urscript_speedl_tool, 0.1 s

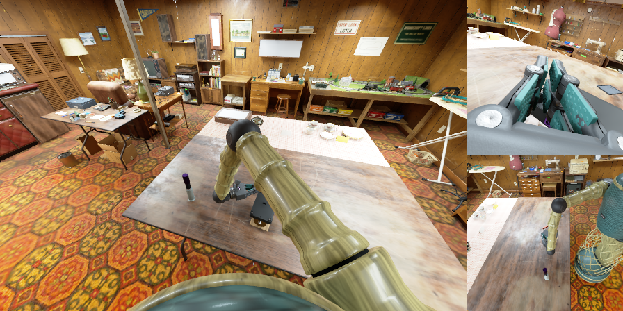R 148 727 589, 98 -3 22, 22 7 -97, 6. Camera 1644, 0 63 77, 100 0 0

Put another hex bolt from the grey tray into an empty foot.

speedl(in_tool([0.000, 0.000, 0.000, 0.00, 0.00, 0.00]), a=5)
rq_move(244)
